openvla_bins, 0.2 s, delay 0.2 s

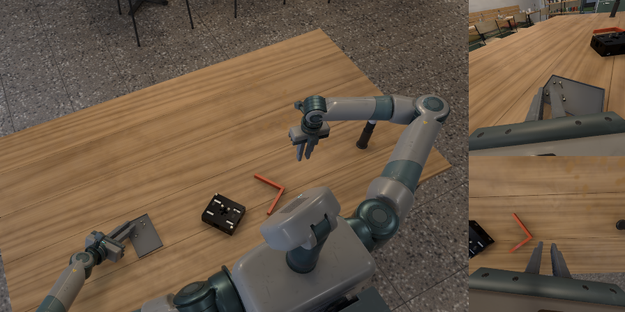R 252 0 1487, 0 56 83, 96 -23 16, 21. L -385 259 1496, 37 -33 87, 90 36 -24, 15. Base. Camera 1403, 1 -56 -83

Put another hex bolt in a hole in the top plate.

128 128 128 128 128 128 42 127 128 128 128 128 128 0 128 128 128
